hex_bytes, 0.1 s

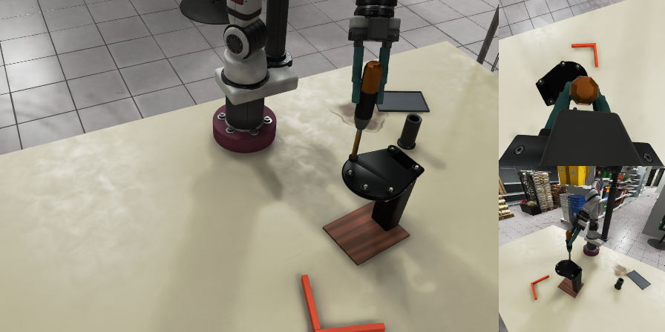R 225 524 730, -3 84 -54, -100 -1 4, 30. Camera 871, 2 69 72, 100 -2 0

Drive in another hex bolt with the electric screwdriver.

800800800800800800FF8
